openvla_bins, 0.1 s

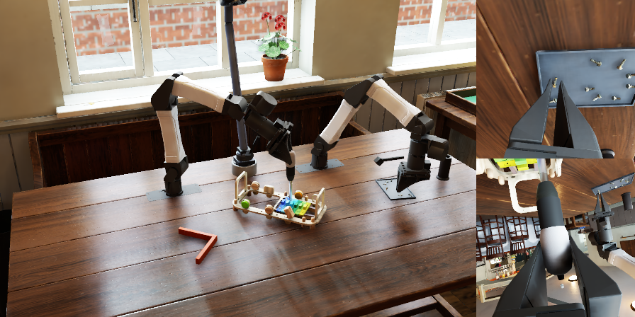R 171 3 1723, 82 57 4, 27 -43 86, 34. L 574 107 1858, 0 90 44, 11 -44 89, 10. Camera 952, -1 -90 -44

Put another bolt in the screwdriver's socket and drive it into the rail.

129 128 128 128 127 129 82 129 129 128 128 129 128 35
